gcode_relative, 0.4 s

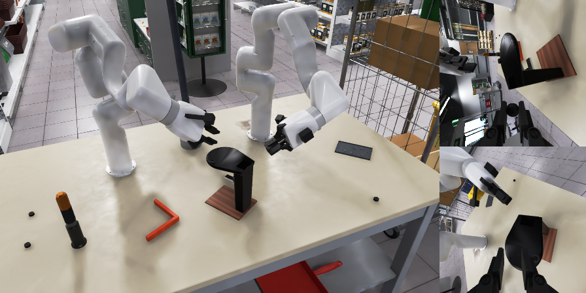R 437 -49 310, 0 75 -66, 64 -51 -58, 27. L 488 152 246, 0 -89 -45, 0 45 -89, 18. Camera 1282 -328 856, -78 29 -55, 36 93 -3

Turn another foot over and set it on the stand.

T1 G91 G1 X3.8 Y-2.7 Z26.9 A21.3 B-16.5 C5.5 S27.0
T2 G91 G1 X-21.8 Y-42.6 Z62.2 A-27.1 B-0.2 C-0.4 S12.0
